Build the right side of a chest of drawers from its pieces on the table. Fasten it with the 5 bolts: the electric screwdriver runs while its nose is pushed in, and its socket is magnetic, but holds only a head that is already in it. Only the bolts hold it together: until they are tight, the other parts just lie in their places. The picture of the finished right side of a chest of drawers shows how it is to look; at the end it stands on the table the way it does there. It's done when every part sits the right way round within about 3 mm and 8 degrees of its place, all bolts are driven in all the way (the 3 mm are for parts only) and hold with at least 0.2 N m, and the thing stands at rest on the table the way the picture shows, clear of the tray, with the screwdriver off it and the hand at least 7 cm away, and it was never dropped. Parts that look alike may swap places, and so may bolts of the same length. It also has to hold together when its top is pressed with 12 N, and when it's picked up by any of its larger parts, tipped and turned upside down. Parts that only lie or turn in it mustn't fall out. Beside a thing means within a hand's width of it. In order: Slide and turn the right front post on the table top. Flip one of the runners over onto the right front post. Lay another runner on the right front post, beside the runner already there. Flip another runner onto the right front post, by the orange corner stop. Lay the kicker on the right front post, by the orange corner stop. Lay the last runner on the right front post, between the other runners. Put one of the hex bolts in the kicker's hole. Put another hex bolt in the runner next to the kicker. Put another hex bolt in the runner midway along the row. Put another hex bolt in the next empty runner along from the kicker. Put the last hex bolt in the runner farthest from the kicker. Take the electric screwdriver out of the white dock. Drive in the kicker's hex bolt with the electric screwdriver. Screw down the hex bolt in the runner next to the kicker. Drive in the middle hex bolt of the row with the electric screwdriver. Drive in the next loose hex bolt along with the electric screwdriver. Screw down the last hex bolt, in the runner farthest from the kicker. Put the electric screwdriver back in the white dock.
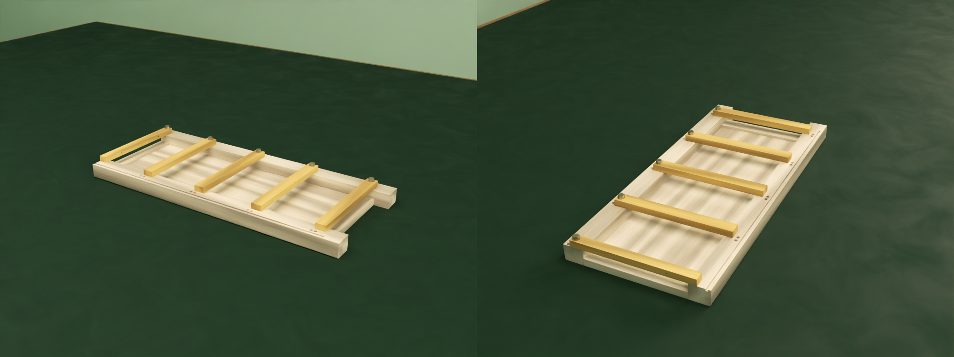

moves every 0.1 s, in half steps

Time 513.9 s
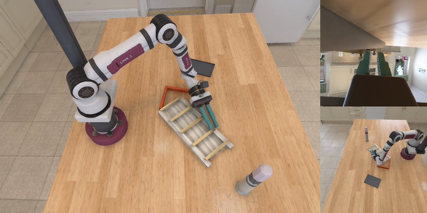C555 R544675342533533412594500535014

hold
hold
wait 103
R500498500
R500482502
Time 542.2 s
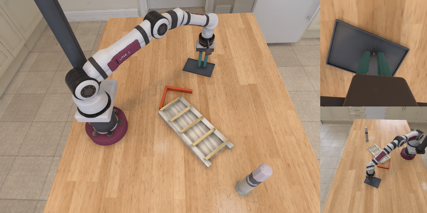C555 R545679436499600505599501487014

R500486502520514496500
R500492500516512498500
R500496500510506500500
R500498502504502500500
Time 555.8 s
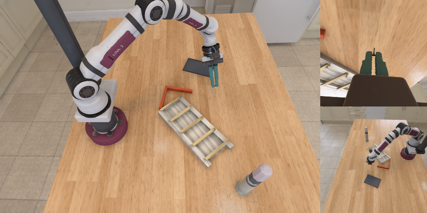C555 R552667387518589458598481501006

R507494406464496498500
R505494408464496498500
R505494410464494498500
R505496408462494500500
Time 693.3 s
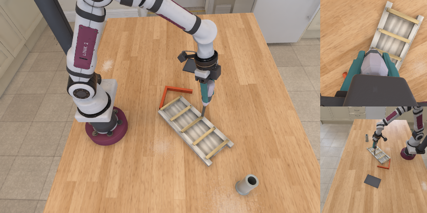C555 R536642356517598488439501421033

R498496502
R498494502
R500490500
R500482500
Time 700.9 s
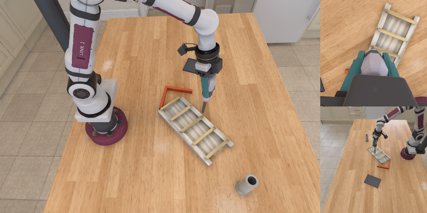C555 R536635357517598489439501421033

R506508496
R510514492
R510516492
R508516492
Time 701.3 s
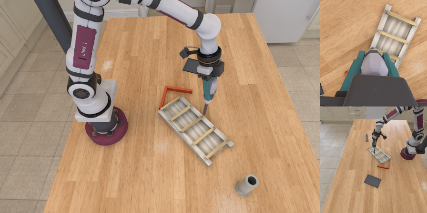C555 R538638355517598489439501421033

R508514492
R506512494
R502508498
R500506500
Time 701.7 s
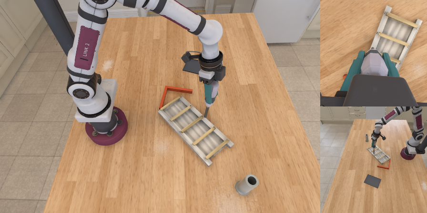C555 R539641354517598488439501421033

R500504500
R500504500
R500504500
R500504500
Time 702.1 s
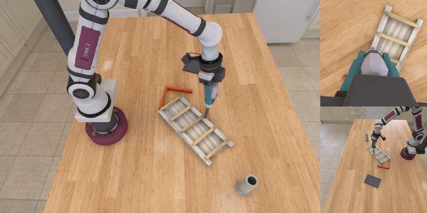C555 R539642354517598488439501421033

hold
hold
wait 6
R498498500
R496498502
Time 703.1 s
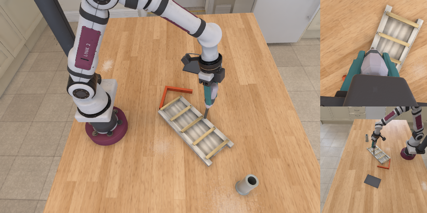C555 R539643354517598488439501421033

R496498502
R496498502
R496498502
hold
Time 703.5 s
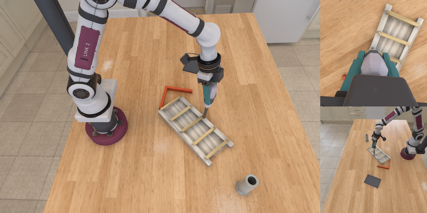C555 R538643355517598488439501421033

R496498502
hold
R498496502
hold
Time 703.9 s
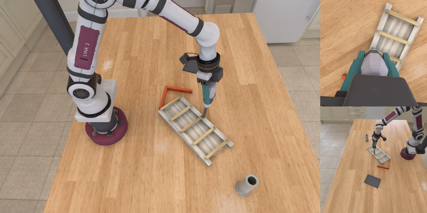C555 R537643355517598488439501421033

hold
hold
hold
hold
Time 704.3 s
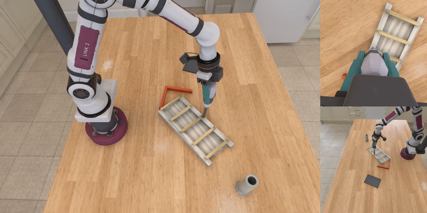C555 R537643355517598488439501421033

hold
hold
R502498498
R504496496
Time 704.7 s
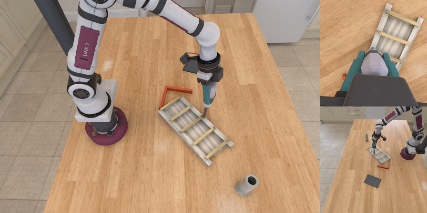C555 R538643355517598489439501421033

R502492498
R500486502
R498480504
R494478506
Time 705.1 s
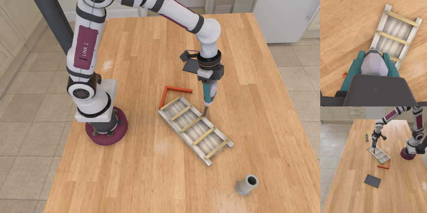C555 R538640355517598489439501421033

R492478506
R492478508
R494480508
R494484506
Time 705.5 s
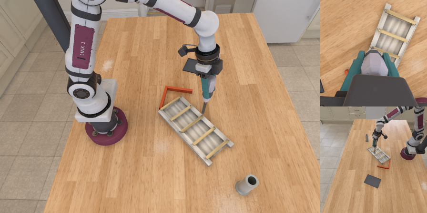C555 R536636356517598488439501421033

R496488502
hold
hold
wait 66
R500504502
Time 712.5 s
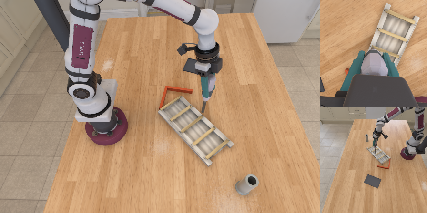C555 R536635357517598489439501421033

R502516502
R502526502
R500526502
R500518500
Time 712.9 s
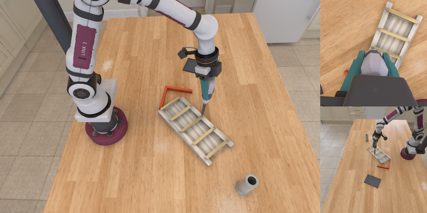C555 R536640357517598488439501421033

R500508500
R500500500
hold
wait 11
R500500498
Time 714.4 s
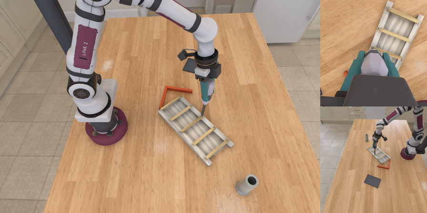C555 R536641357517598488439501421033

hold
hold
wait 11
R498500500
R498502500
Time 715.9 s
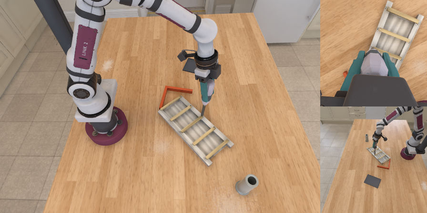C555 R536641357517598488439501421033

hold
R500502500
hold
R500500498
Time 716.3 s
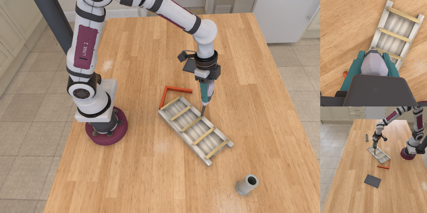C555 R536642357517598489439501421033

R500500498
R500502500
hold
hold
hold
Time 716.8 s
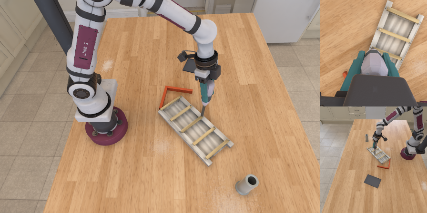C555 R536642356517598488439501421033

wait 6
R500504500
R500508500
R500508500
R500508500
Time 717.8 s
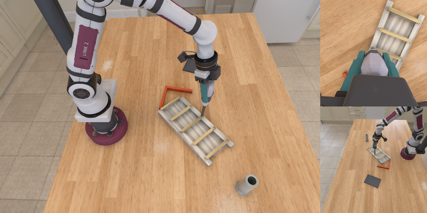C555 R536643356517598488439501421033

R500510500
R500508500
hold
R500506500
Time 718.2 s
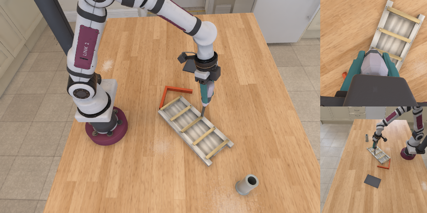C555 R536643356517598488439501421033

hold
R500506500
hold
hold
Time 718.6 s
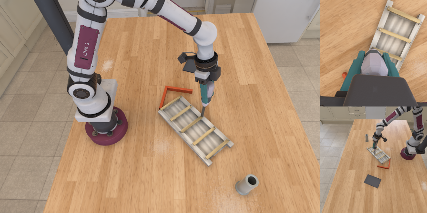C555 R536643356517598488439501421033

R500506498
hold
R498506500
hold
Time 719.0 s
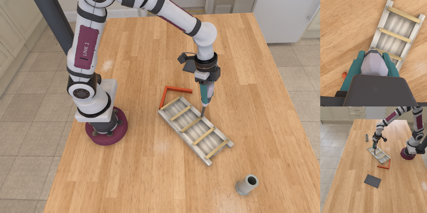C555 R536644356517598488439501421033

hold
R500506500
hold
hold
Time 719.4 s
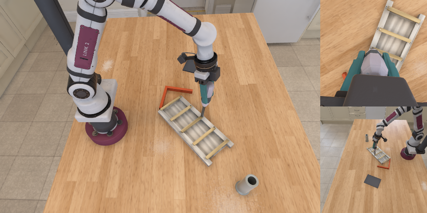C555 R536644356517598488439501421033

hold
hold
R500506500
hold
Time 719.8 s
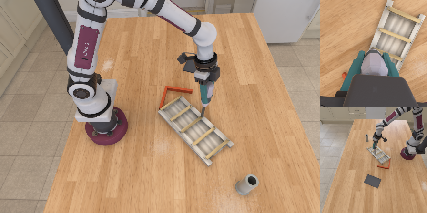C555 R536644356517598488439501421033

hold
R500506500
hold
R500506500
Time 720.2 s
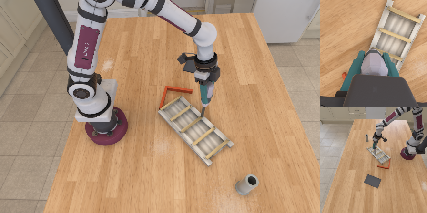C555 R536644356517598488439501421033

hold
hold
R500506500
hold
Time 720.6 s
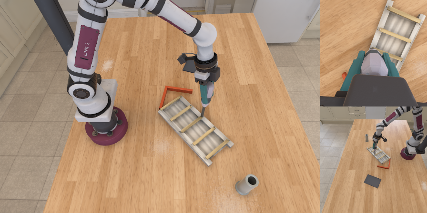C555 R536644356517598488439501421033

hold
hold
R500506500
hold
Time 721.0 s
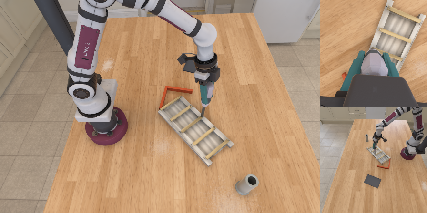C555 R536644356517598488439501421033

hold
hold
hold
hold
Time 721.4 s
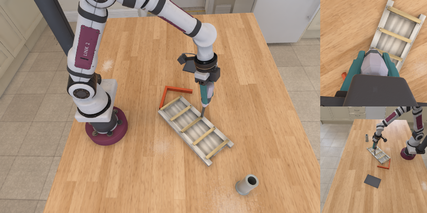C555 R536645357517598488440501420033

hold
hold
hold
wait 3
R500502500
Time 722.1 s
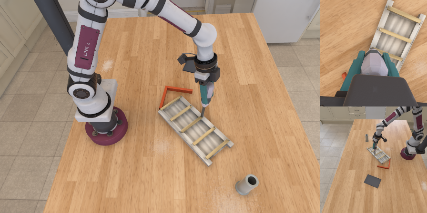C555 R536645357517598488439501421033

R500500500500498500500
R500498500
R500496500
R502496496504500502500
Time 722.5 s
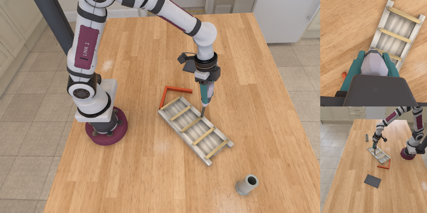C555 R536644356517598489440501420033

R504498490508500502500
R506500484512502504500
R508502480516502506500
R508504476520500506500
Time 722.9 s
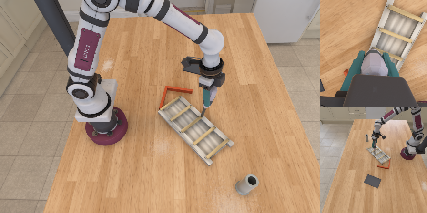C555 R538644353513599500439508421033

R508504474520500506500
R508504472520500506500
R506506472520500508500
R506506474520502508500
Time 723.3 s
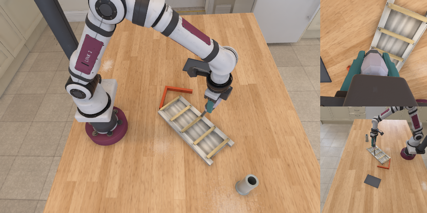C555 R539645348507598517439518423033

R506506476518500508500
R508506478516500506500
R506506484514500504500
R504492488508500502500
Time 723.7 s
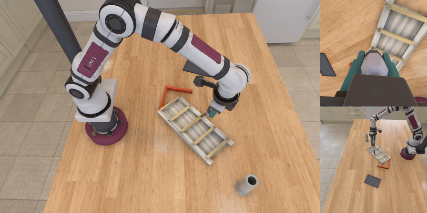C555 R540647343503596528438524425033

R502472494
R506456498486504498500
R512452502470506494500
R518456500462510490500
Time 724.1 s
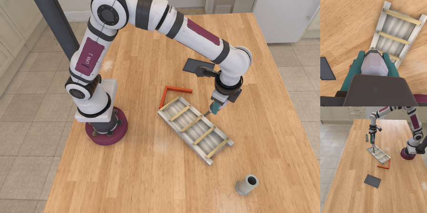C555 R542638343507599515436516424033

R520464494462514488500
R520474490466514490500
R492512504514494504500
hold
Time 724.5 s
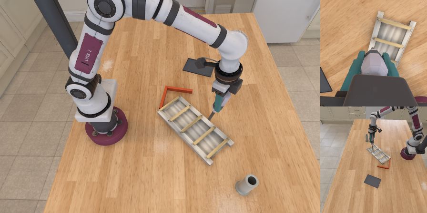C555 R543637343508599508435512425033

hold
hold
hold
R500496500
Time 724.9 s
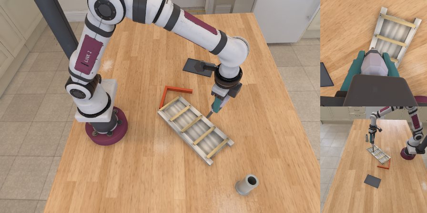C555 R543637343508599510435513425033

hold
hold
R504494498496502500500
R510482496486506496500
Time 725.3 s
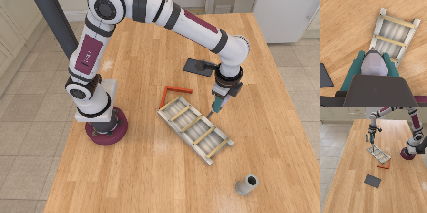C555 R543637343508599508435511425033

R516474494478510492500
R516480494474512490500
R514490494476510492500
R510504498482506494500
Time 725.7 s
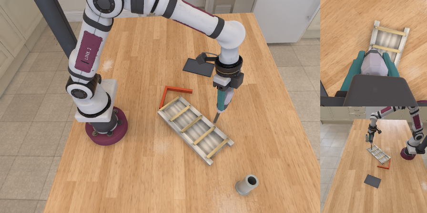C555 R546634342514598489430503429033

R506506500
hold
R500498500500500500500
hold
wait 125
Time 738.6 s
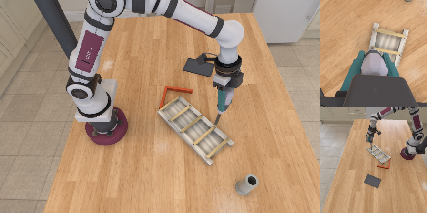C555 R547635342515598487429501429033

R500504504
R500512508
R500518508498500500500
R498520506
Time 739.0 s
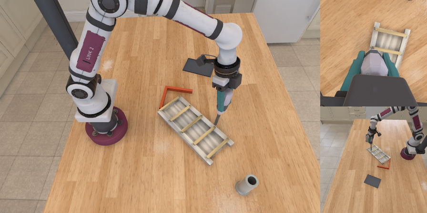C555 R547638343515598486429501429033

R498518504
R500514502500502498500
R500510500
R500504500500500500500
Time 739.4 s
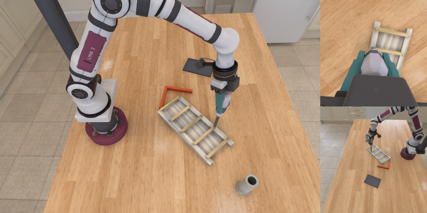C555 R547641343516598486429501430033

R500498500
hold
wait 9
R500500500
R500502500
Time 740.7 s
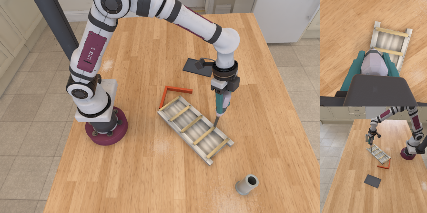C555 R547641343516598486429501430033

R500504500
hold
R500500500
R498500502
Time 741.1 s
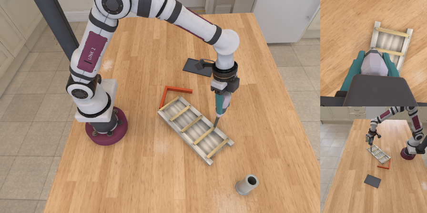C555 R547642343516598486429501430033

R496502502
hold
R500500500
R500500500
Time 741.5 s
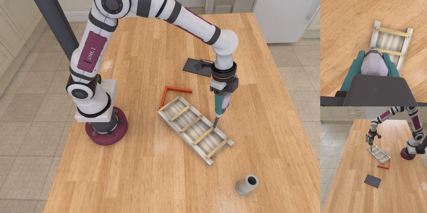C555 R546642343516598485429501430033

hold
hold
hold
hold
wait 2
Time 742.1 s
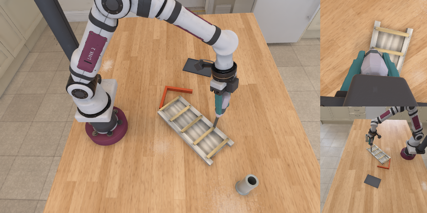C555 R546642343516598486429501430033

R500502500
R500504500
R500506500
R500506500
